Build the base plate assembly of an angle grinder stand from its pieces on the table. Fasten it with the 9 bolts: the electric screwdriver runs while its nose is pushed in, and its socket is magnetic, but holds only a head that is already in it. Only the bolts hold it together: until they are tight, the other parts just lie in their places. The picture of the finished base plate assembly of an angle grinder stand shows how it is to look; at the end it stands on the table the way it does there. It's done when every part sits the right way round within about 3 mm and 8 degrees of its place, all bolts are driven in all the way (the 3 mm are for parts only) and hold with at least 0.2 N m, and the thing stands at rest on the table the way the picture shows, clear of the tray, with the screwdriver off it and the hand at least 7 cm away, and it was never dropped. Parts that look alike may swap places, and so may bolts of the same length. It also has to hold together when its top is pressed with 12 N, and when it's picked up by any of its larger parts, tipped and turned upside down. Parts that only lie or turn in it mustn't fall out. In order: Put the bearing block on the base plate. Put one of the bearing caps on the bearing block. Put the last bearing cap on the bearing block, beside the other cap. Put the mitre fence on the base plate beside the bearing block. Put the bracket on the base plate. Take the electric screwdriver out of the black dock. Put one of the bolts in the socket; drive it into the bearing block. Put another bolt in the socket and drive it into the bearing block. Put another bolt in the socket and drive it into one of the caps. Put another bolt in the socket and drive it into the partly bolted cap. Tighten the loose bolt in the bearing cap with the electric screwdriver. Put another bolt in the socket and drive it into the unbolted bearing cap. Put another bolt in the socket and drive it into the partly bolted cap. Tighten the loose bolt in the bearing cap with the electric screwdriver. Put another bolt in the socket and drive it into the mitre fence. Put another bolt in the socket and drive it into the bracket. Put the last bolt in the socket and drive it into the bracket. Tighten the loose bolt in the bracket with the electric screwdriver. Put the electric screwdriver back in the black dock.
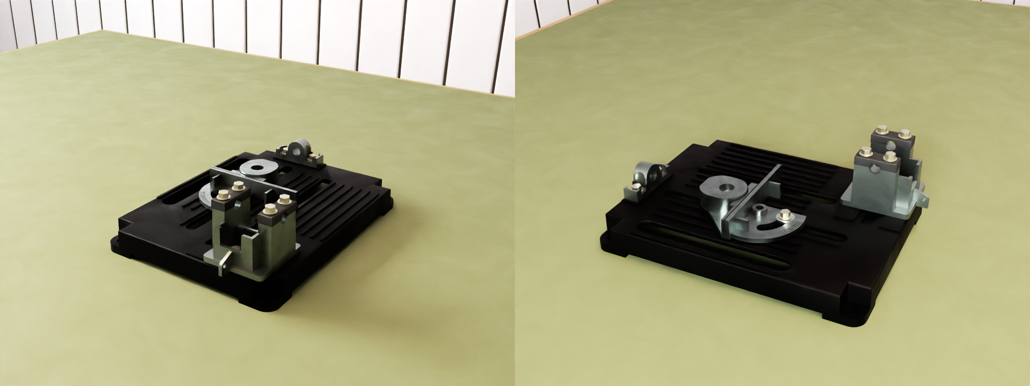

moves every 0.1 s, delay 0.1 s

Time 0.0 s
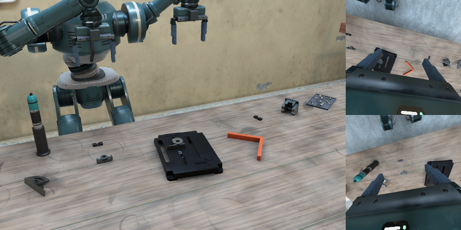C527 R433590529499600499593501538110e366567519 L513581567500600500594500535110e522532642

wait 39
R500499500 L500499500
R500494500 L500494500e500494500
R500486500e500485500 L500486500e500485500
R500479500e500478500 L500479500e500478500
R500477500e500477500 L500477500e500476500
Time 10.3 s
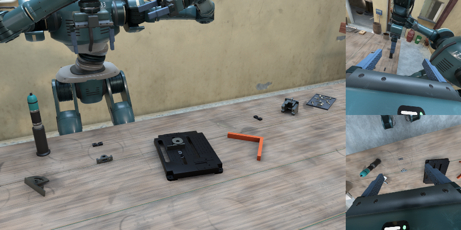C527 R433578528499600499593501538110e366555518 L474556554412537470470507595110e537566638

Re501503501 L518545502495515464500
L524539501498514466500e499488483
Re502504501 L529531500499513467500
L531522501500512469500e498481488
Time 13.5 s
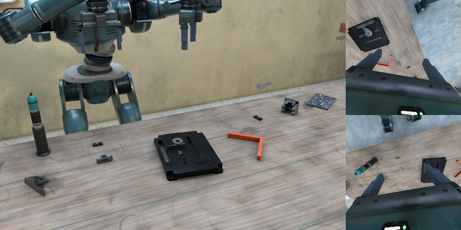C527 R442578526499600499593501538110e377556516 L516581554500600500532500595110e546552620

B521531500
B523534500
B525536500
B526537500
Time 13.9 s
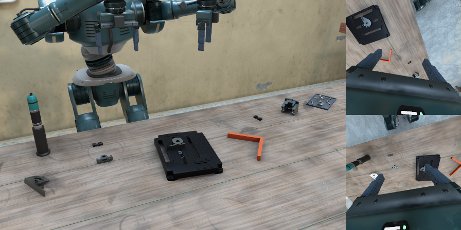C527 R456578523499600499593501538110e389556513 L530581551500600500532500595110e558552617

B526538501
B526539501
B526538500
B525536500
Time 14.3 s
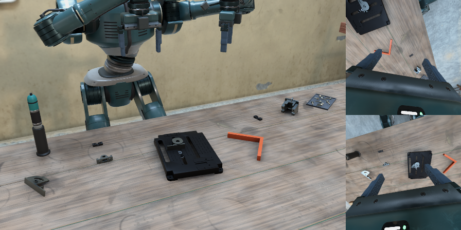C527 R478578519499600499593501538110e413556508 L552581547500600500532500595110e582552612

B524535500
B522533500
B520530500
B518526500
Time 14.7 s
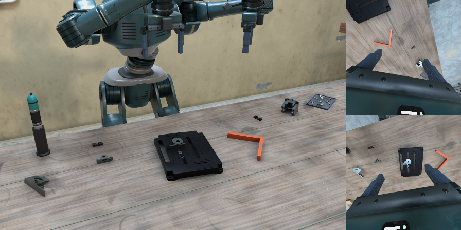C527 R495578515499600499593501538110e430556504 L569581543499600500532500595110e598552609

B515522500
B512518500
B509514500
B507509500
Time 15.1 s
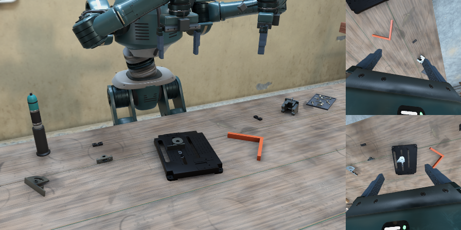C527 R505578513499600499593501538110e438556503 L579581541499600500532500595110e606552607

B503504500
hold
hold
hold
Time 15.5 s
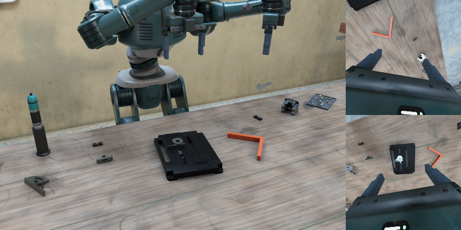C527 R507578512499600499593501538110e441556502 L581581540499600500532500595110e609552606

hold
hold
hold
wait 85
L502503502501497499500
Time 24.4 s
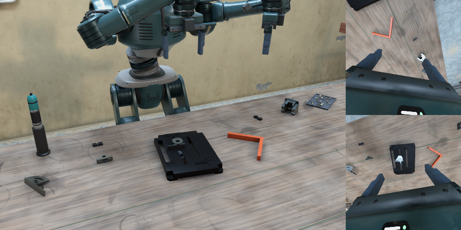C527 R507578512499600499593501538110e441556502 L581581540500600500532500595110e609552606

L505507505501492499497
L512516510502486498500
L518524515503481497493
L524531519504478496500
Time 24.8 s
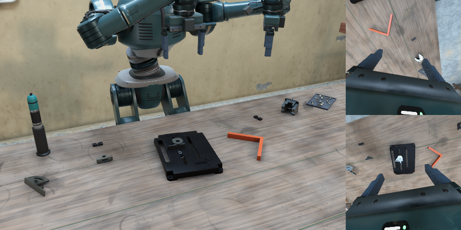C527 R507578512499600499593501538110e441556502 L584584542501600502522498598107e609553609

L528535523503477496493
L530536524503478495500
L530536524502480495494
L530536523502481495500
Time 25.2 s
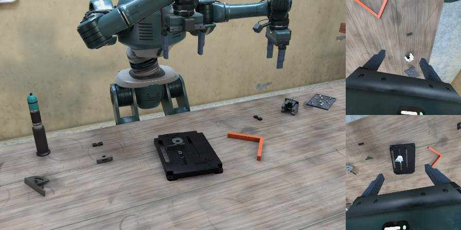C527 R507578512499600499593501538110e441556502 L595598551506600508489493599093e611559619

L529537523502482496494
L528537523502483496500
L528537523502483495494
L527537522501482494500
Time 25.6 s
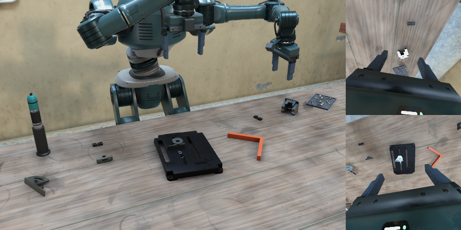C527 R507578512499600499593501538110e441556502 L610616561510599513460492591077e611564631

L526538521501482494497
L525538522501481494500
L525538522501481493500
L523536520500482493500
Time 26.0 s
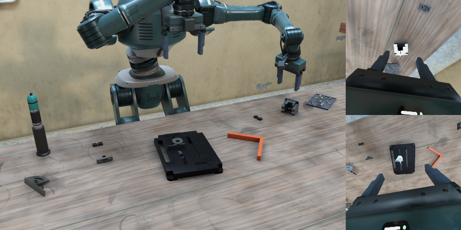C527 R507578512499600499593501538110e441556502 L621632571514597519436495576072e610567636

L519532516500485495500
L513523510500490496500
L507513505500495498500
L502505502
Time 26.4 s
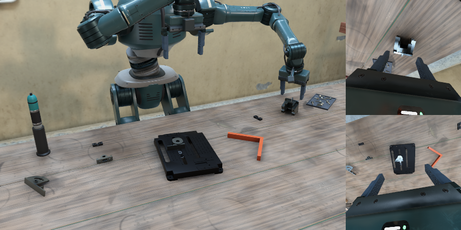C527 R507578512499600499593501538110e441556502 L628644577517596522423499563072e610568636

L500502501
hold
hold
hold
hold
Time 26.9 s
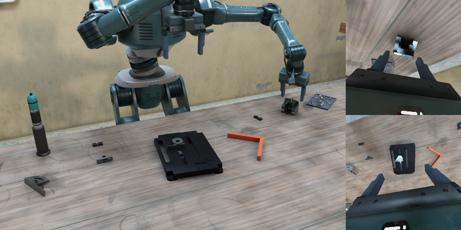C527 R507578512499600499593501538110e441556502 L629645577517596522422500562072e610568636

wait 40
L500502500
L500505500500500500503
L500510500
L501513501500501500495
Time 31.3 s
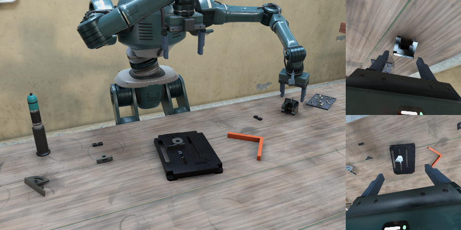C527 R507578512499600499593501538110e441556502 L629647577517596522422500562075e610569636

L501515501
L501515501
L500512500500501499500
L500507500e501498496
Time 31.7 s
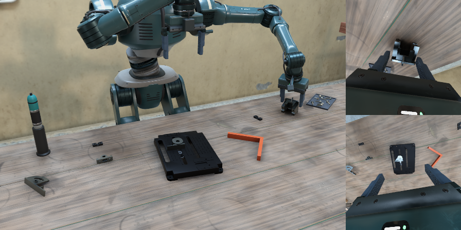C527 R507578512499600499593501538110e441556502 L629653577517596522422500563070e610570634

L499503500
L500501500
hold
hold
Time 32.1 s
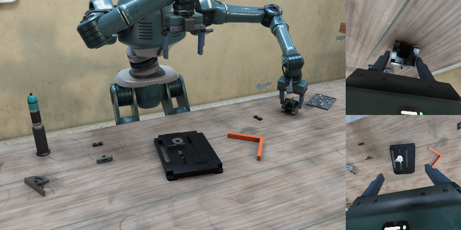C527 R507578512499600499593501538110e441556502 L629654577518596522423500564070e610569633

L500499500500500500477
hold
hold
hold
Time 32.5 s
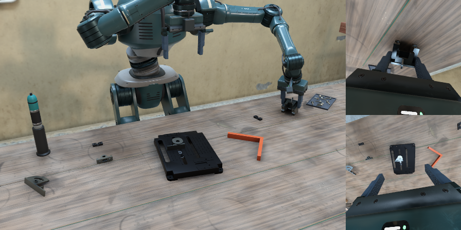C527 R507578512499600499593501538110e441556502 L629654577518596522423500564060e610569634

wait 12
R500501500501502500500 L500498500
R500501501502505499500 L499495500
R499503501505510497500e490497499 L495489498500500501500
R499506502509516496500e482492499 L488482494500500502500
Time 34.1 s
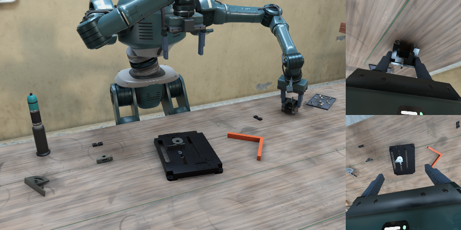C527 R507579513500600501594500533110e440557502 L629653577518596522423500564059e610569634

R499508501512522496495e477490499 L478476489501500504500e501496498
R499509501514526496500e476494498 L468474485501500508500
R498511501516528496494 L460476482501500512500
R498513501517528497500 L455480481502500515500
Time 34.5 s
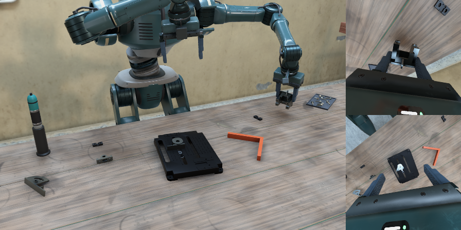C527 R507583513511597520599490494099e429554501 L616642571507597522423491564059e611566632

R498514501518527499494 L453482479502501516500
R497515501519526501500 L452483478501501516500
R496516501519526502493 L451484479501500515500
R497516501520526503500 L451485479501500515500
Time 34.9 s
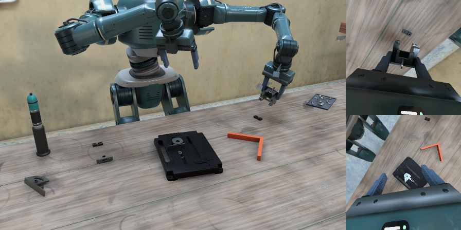C527 R506589513522589539589498454086e422563501 L596635563486596525428473564059e611567623

R497517501521525504494 L450485478500500514500
R497518501521523505500 L450486478500500514500
R496517502522522506494e484516503 L449487478500500514500
R497516502523521507500 L450487478500500514500e497503473
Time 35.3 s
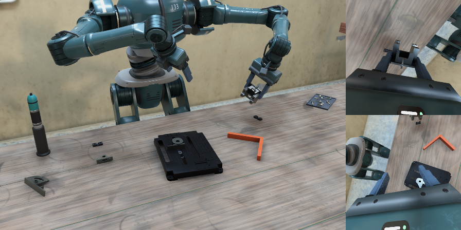C527 R505596514533577555567522429074e414571502 L574629554467591525435459564059e611568613

R499515503524520509500 L450486477499500514500
R500514505524519510500 L450487477499500514500
R500514505523518510500 L449489478499500515500
R501513506521515509500 L451489478499500515500e493506473
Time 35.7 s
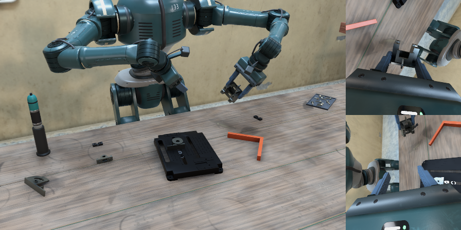C527 R504602515542560568541555427074e410577504 L553624544449582525445447565059e608570601

R502511506517511507503e496513503 L452488478499499515500
R502508504511507505500 L452487477498499515500
R501503502506504503496 L452486477497499517500
R500503502 L452488478498499518500
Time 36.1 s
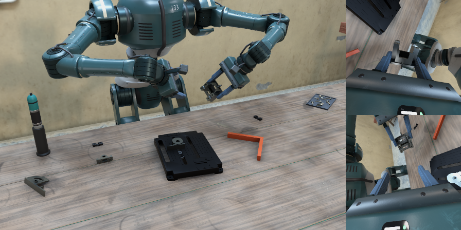C527 R505606517546551573528570434077e409581504 L535619536434571523456438565059e605571592

L455487478498498518500
L460488480498498516500
L470491484498498512500
L481494490498499507500
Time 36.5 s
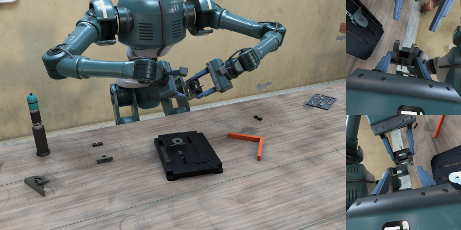C527 R505606517546550574527571435072e409581505 L515614527418553520472431566059e599580581

L491496495499500504500
L497499498
hold
L500500500
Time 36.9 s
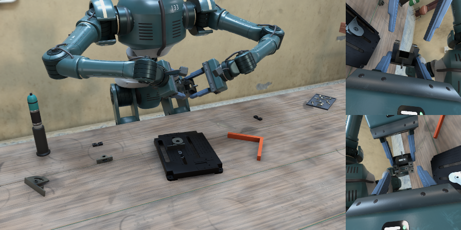C527 R505606517546550574527571435072e409581505 L513613526416550520474430567059e598581580

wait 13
R501501501
R503503503500500500503
R505506507
R505507510
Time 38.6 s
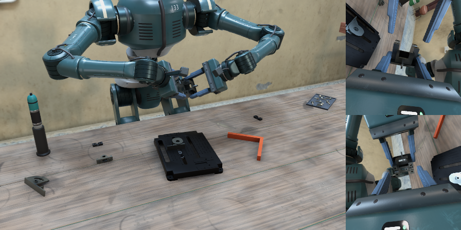C527 R506607518546550574527571435072e409582505 L513613526416550520474430567059e598581580

R506507511
R506507511501500500503
R505506508501500500503
R503504505500500500495
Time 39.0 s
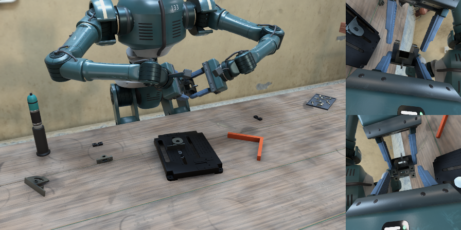C527 R509610523546549574527572436075e411584505 L513613526416550520474430567059e598581580

hold
hold
R500500500500500500478
hold
